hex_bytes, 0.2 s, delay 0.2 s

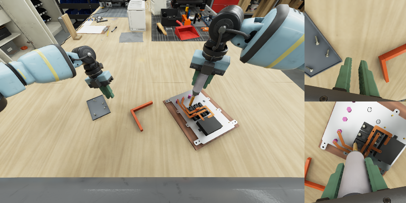R 192 319 341, 0 100 0, 91 0 -41, 36. L -218 445 384, 29 93 -22, 95 -31 -8, 14. Base. Head 0 52. Camera 526, 0 79 61, 100 0 0

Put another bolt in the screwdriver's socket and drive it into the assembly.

802803838800800800D268A76B97F48959193F9E79800800800800800
